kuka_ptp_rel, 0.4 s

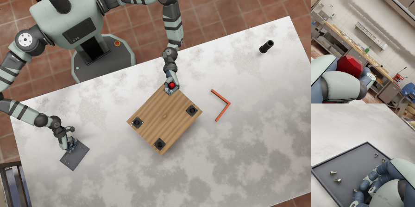R joints 83 73 69 107 30 39 -10, 519 -368 4, 35 35 -87, 61 -79 -7, 0, tips 15 30 91, 15 49 92, 5 36 62, -8 33 55. L joints 130 35 5 105 -63 23 18, 600 158 336, 33 -94 10, -94 -34 -7, 0, tips 31 -55 86, 16 -29 61, 4 -28 60, -7 -25 56. Torso joints 670. Base. Camera 752 14 1418, -13 8 -99, 55 84 0

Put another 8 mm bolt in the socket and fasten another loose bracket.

R: PTP_REL {A1 -0.28, A2 -0.34, A3 -0.23, A4 -0.49, A5 -0.60, A6 -0.08, A7 -0.19}
L: SET_middle({middle_x 0.2, middle_y 0.0, middle_z 1.0})
